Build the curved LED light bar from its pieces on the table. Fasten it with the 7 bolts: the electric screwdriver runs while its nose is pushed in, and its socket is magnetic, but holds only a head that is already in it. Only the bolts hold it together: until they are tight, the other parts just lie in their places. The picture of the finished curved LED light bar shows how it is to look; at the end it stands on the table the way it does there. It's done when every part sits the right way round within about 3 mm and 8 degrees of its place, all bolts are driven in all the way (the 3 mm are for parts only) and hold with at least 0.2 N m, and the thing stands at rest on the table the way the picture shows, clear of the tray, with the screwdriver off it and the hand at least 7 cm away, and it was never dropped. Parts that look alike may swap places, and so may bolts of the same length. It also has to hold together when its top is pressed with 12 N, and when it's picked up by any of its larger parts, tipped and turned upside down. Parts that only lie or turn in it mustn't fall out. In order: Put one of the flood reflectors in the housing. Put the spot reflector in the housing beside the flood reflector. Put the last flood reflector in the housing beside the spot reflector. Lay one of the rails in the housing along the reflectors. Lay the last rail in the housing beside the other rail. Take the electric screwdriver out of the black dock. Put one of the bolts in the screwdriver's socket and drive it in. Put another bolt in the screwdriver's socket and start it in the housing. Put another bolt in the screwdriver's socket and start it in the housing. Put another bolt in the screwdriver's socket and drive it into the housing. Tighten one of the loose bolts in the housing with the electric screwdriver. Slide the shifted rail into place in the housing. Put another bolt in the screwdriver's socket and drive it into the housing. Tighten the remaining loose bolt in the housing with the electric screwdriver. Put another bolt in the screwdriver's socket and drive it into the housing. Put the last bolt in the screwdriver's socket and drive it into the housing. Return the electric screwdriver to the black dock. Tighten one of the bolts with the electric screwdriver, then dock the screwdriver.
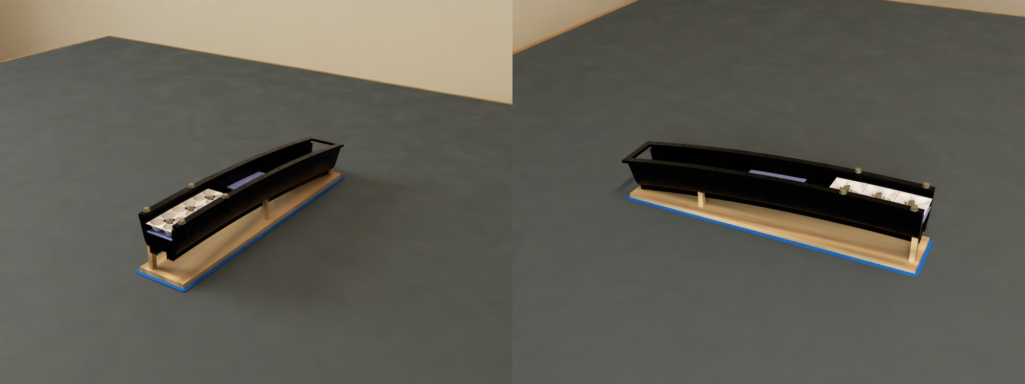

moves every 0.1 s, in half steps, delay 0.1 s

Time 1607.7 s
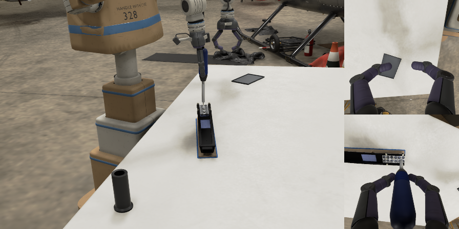C521 R521583585510599501505499600026t500479645i500521646e462500573 L557588685500600499407500537040t500528630i500472631e555508736

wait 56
R497496501
hold
hold
hold
R497496501
hold
R497498503
R497500503
hold
R497498501
R497498501
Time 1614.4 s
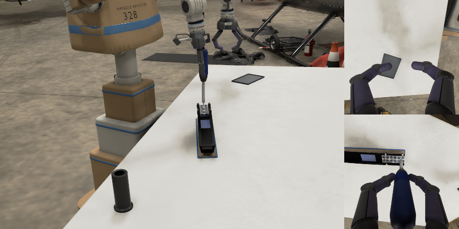C521 R521584585510599501505499600026t500479645i500521646e463500574 L557588685500600499407500537040t500528630i500472631e555508736

R497500501
hold
R497496501
hold
hold
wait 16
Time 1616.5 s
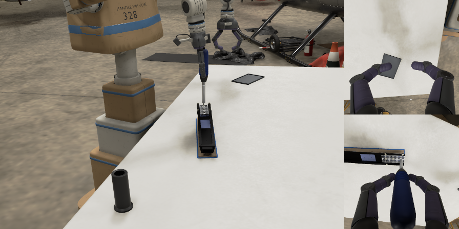C521 R522584585510599501505499600026t500479645i500521646e463500574 L557588685500600499407500537040t500528630i500472631e555508736

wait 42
R495494502
hold
R496492500
hold
hold
hold
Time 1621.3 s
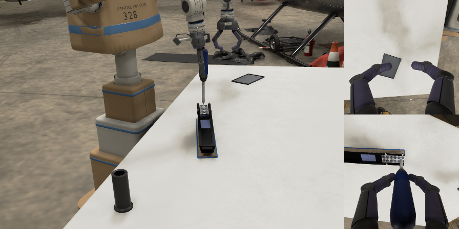C521 R521584585510599501505499600026t500479645i500521646e463500574 L557588685500600499407500537040t500528630i500472631e555508736

hold
R496498500
hold
R497500501
hold
R497500501
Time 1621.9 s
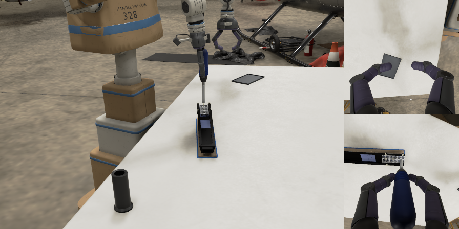C521 R522584585510599501505499600026t500479645i500521646e463500574 L557588685500600499407500537040t500528630i500472631e555508736

hold
R496496500
hold
hold
R497496501
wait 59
R497494501
hold
R496494500
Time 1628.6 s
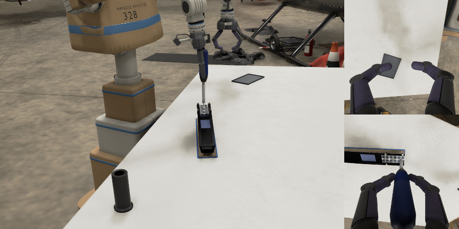C521 R522584585510599501505499600026t500479645i500521646e463500574 L557588685500600499407500537040t500528630i500472631e555508736

hold
hold
hold
R497498501
R497500501
hold
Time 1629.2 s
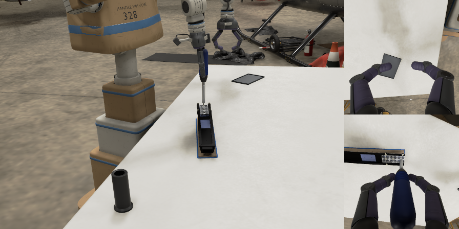C521 R522584585510599501505499600026t500479645i500521646e463500574 L557588685500600499407500537040t500528630i500472631e555508736

R496500500
R496496500
hold
hold
hold
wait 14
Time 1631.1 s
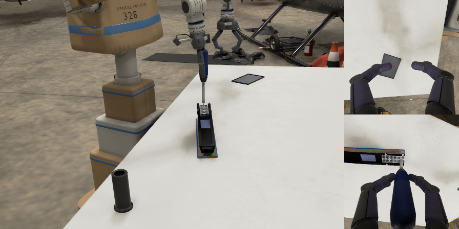C521 R522584585510599501505499600026t500479645i500521646e463500574 L557588685500600499407500537040t500528630i500472631e555508736

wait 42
R497494501
R497492501
hold
R496494500
hold
hold
R496498500
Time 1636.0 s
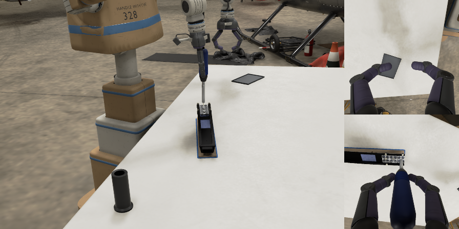C521 R521584585510599501505499600026t500479645i500521646e463500574 L557588685500600499407500537040t500528630i500472631e555508736

hold
R497500501
hold
hold
R496498500
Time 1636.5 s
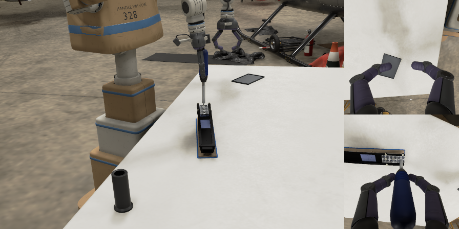C521 R522584585510599501505499600026t500479645i500521646e463500574 L557588685500600499407500537040t500528630i500472631e555508736

R496500500
R496500500
R497500501
R497500501
R498500499
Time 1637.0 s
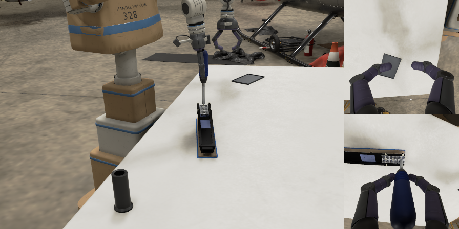C521 R522585585510599501505499600026t500479645i500521646e463501573 L557588685500600499407500537040t500528630i500472631e555508736

R496498498
R496498500
hold
R497498501
R497498501
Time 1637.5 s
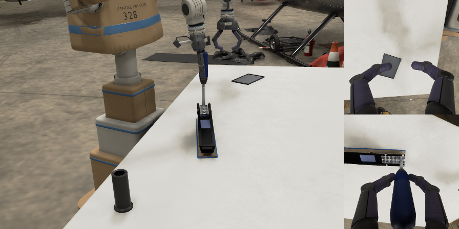C521 R522586585510599501505499600026t500479645i500521646e463501573 L557588685500600499407500537040t500528630i500472631e555508736

R497500501
hold
R496500500
R496496500
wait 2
R497496501
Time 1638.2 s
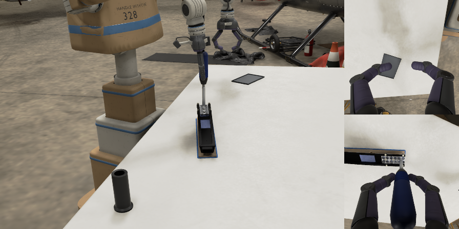C521 R522586585510599501505499600026t500479645i500521646e463502573 L557588685500600499407500537040t500528630i500472631e555508736

hold
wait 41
Ri500476490
hold
hold
hold
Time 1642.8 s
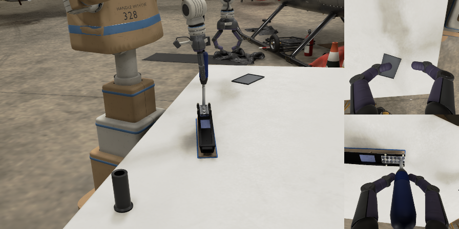C521 R522586585510599501505499600026t500479645i500521646e463502573 L557588685500600499407500537040t500528630i500472631e555508736

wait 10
R496500500t500523490i500466483
R496504500t500527488i500461479
R497510501t500528487i500460478
R497510501
R496508500t500527487
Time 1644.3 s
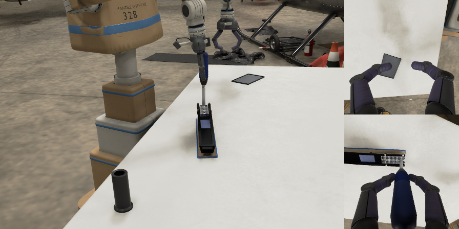C521 R522587585510599500505499600025t500480645i500521646e463502573 L557588685500600499407500537040t500528630i500472631e555508736

R496508500
R496510500
R496510500
R496510500
hold
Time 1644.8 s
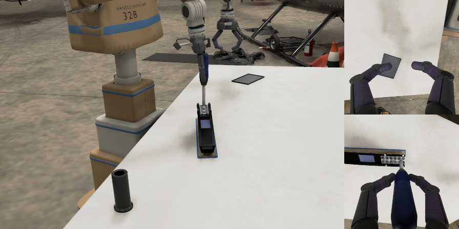C521 R522588585511599500505499600025t500480645i500521646e463503573 L557588685500600499407500537040t500528630i500472631e555508736

R496512500t500526488
hold
hold
hold
hold
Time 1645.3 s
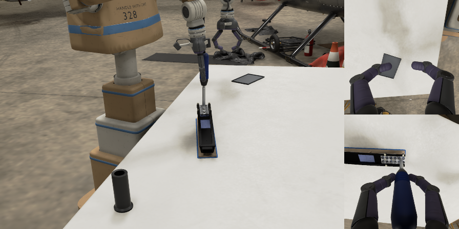C521 R522588585511599500505499600025t500480645i500521646e463503573 L557588685500600499407500537040t500528630i500472631e555508736

R493512501
hold
R496512500
R496512500
hold
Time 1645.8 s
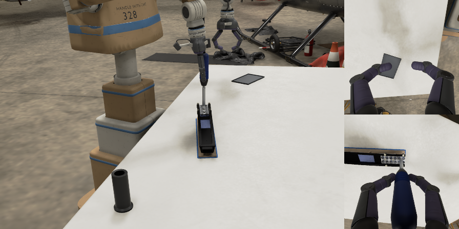C521 R522588585511599500505499600025t500480645i500521646e463503573 L557588685500600499407500537040t500528630i500472631e555508736

hold
hold
R494512499
hold
R493512501
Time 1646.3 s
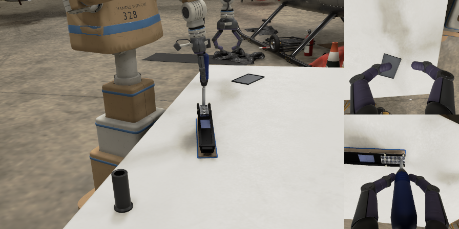C521 R522588585511599500505499600025t500480645i500521646e463503573 L557588685500600499407500537040t500528630i500472631e555508736

hold
hold
R496512500
hold
hold
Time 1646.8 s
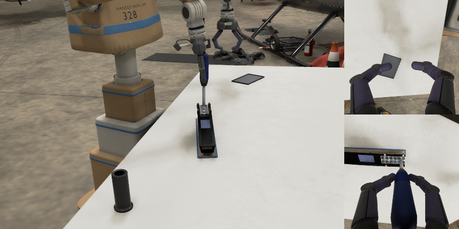C521 R522588585511599500505499600025t500480645i500521646e463503573 L557588685500600499407500537040t500528630i500472631e555508736

R493514501
hold
R493512501
hold
hold
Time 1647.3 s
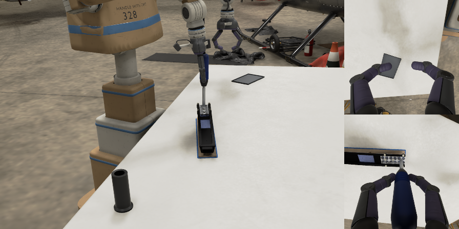C521 R522589585511599500505499600025t500480645i500521646e463503573 L557588685500600499407500537040t500528630i500472631e555508736

hold
hold
R494512499
hold
hold
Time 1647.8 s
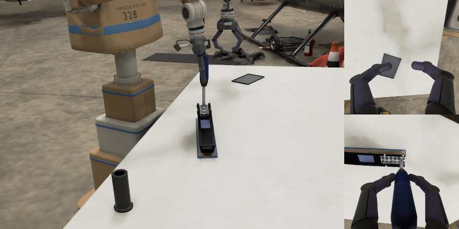C521 R522589585511599500505499600025t500480645i500521646e463503573 L557588685500600499407500537040t500528630i500472631e555508736

R495512502
Ri500460478
hold
R494512499
hold
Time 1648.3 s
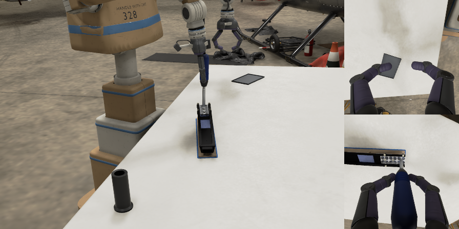C521 R522589585511599500505499600025t500480645i500521646e463504573 L557588685500600499407500537040t500528630i500472631e555508736

hold
hold
hold
hold
R497504501t500516493i500478489e507582494
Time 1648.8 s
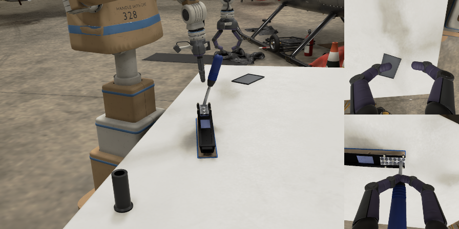C521 R522591585510599501505499600000t500492640i500503638e464505573 L557588685500600499407500537040t500528630i500472631e555508736

Le499500497
Rt500517492i500478488
Rt500519490i500475485
Rt500520489i500475484
R496504500i500474484
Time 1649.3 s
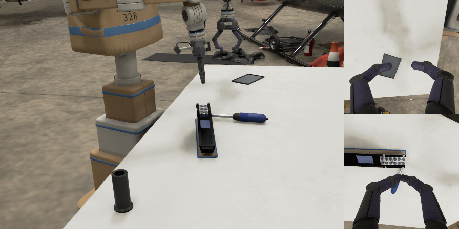C521 R522591585510599501505499600000t500493642i500503641e464514572 L557588685500600499407500537040t500528630i500472631e555508736

R497498501t500520489i500474483
R497494501t500521489
Rt500521488i500473482
hold
Rt500521487 L497496501
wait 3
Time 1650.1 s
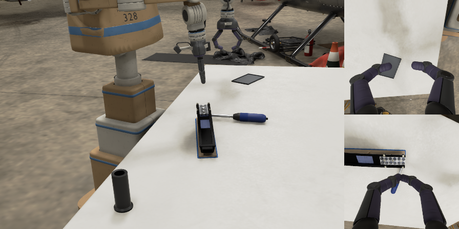C521 R522591585510599501505499600000t500493643i500503642e464514572 L557588685500600499407500537040t500528630i500472631e555508736

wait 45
Rt500518490i500476485
Rt500497500i500499499
Rt500470506i500536507
Rt500457504i500554505
Rt500461501i500549502
Rt500475497i500527498
hold
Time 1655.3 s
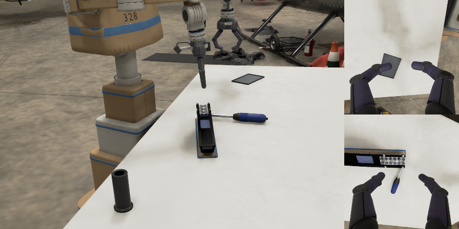C521 R522591585510599501505499600086t500449647i500552648e464514572 L557588685500600499407500537040t500528630i500472631e555508736

Rt500495499
hold
hold
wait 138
R495498498 L497492501500506500500
R489498491 L496474500500530500500e494468495
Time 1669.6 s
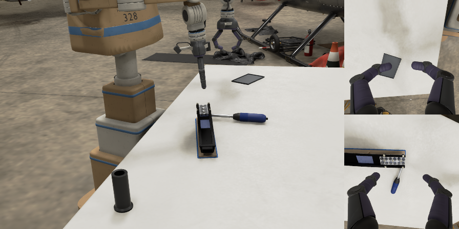C521 R522591585510599501505499600100t500442646i500557647e464514572 L557588685500600499407500537040t500528630i500472631e555508736

R478498481e484494482 L496454500500556500500e486436496
R459496464e467484467 L496444498500568500500e478422495
R444498448e452476456 L498442499500572500500e475420493
R437500441e443474452 L498444499500570500500e469422490
R435500435e438472457 L497442501500570500500e468430492
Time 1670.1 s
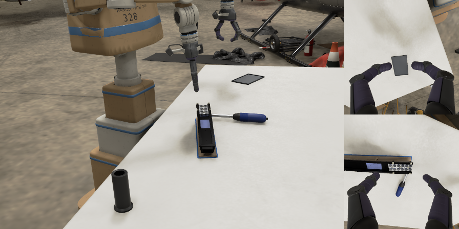C521 R513591576510599500505499600100t500441646i500557647e457512565 L557576685500600499438501578040t500528630i500472631e551493736

R433500435e439474461 L497444501500570500500
R433498435e439476466 L500448500500566500500
R437498436 L500468500500540500500
R439498437
R440498440
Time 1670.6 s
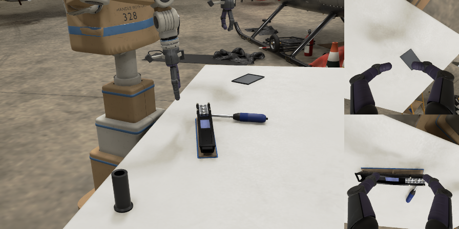C521 R497592559511599501505499600100t500441646i500558647e440506554 L557566685500600499482501598040t500528630i500472631e545480737

R438498439
R434498437
R434498437e447498487
R439498441
R447498447
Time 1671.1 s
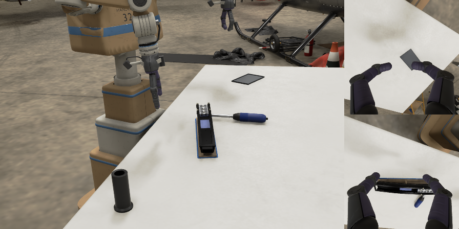C521 R481592542511599501505499600100t500441646i500558647e423506549 L557566685500600499482501598040t500528630i500472631e545480736

R462496463 L499496502
R474496475
hold
R496496500
hold
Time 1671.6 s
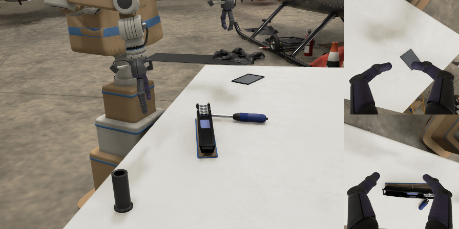C521 R474592535511599501505499600100t500441646i500558647e416507547 L557566685500600499482501598040t500528630i500472631e544480736

hold
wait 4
B500499503
B499497510
B498493521
B498490532
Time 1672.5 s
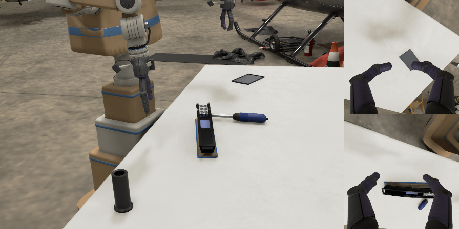C521 R476592535511599501503499600100t500441646i500558647e417507547 L556566686500600499480501598040t500528630i500472631e543480737

B498487542
B497484552
B496481561
B496478569
B496477573
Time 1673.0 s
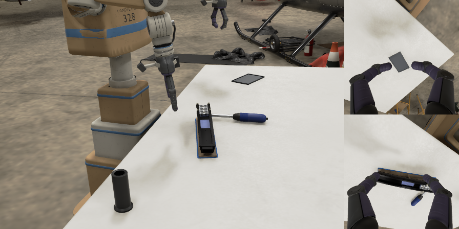C521 R496592537510599503485499599100t500441646i500558647e435507539 L548566701500600499463501593040t500528630i500472631e528480748

B495475579
B495474583
B496474583
B496474583
B495474581
